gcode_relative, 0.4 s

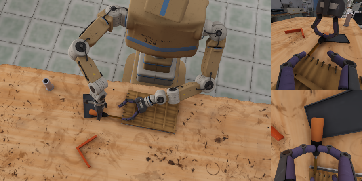R 496 -276 28, 15 3 -99, -99 5 -15, 2, tips 0 -10 124, 0 9 124. L 473 -156 46, 40 -84 -36, -90 -43 0, 60, tips 0 39 146, 0 -38 147. Base. Camera 995 -35 1742, -37 -4 -93, -16 99 2

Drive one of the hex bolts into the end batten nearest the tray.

T1 G91 G1 X-0.2 Y-4.8 Z-0.3 A0.0 B0.0 C0.0 S15.2
T1 M100 (index) 0.0 0.9 1.1
T2 G91 G1 X0.6 Y-0.4 Z0.8 A0.0 B0.0 C0.0 S60.1
